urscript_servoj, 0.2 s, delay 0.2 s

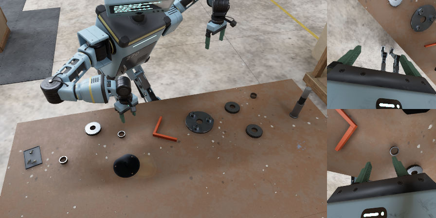R joints 115 72 -85 127 -91 91 -125, 403 -325 118, 0 0 -100, 0 -100 0, 59. L joints -4 139 53 103 128 -87 47, 467 246 334, 1 0 -100, 0 -100 0, 110. Torso joints 360. Base. Camera 1146 -776 1078, -50 47 -73, 69 72 -1
servoj([2.0101, 1.2586, -1.4817, 2.2207, -1.5885, 1.5873, -2.1839]) # right
rq_move(118) # right
servoj([-0.0776, 2.4209, 0.9191, 1.7899, 2.2408, -1.5182, 0.8147]) # left
rq_move(0) # left
set_torso([0.360])
set_base([0.000, 0.000, 0.0000])

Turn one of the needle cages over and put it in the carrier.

servoj([1.8902, 1.3638, -1.5320, 2.1581, -1.7042, 1.4552, -2.3419]) # right
rq_move(120) # right
